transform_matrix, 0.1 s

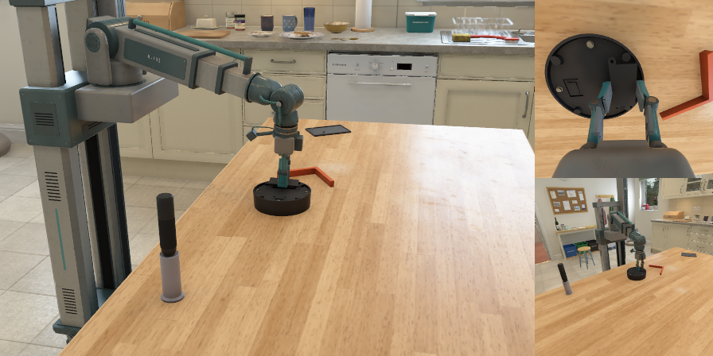R 585 -118 63, -6 7 -100, -10 99 8, 39. Base. Camera 954 -1681 674, -24 90 -36, 97 25 -2
matrix: -0.993 -0.100 -0.060 0.585 -0.104 0.992 0.073 -0.118 0.052 0.078 -0.996 0.063; gripper: 0.039
base: 0.000 0.000 0.000

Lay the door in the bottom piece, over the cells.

matrix: -0.993 -0.100 -0.060 0.585 -0.104 0.992 0.073 -0.119 0.052 0.078 -0.996 0.059; gripper: 0.033
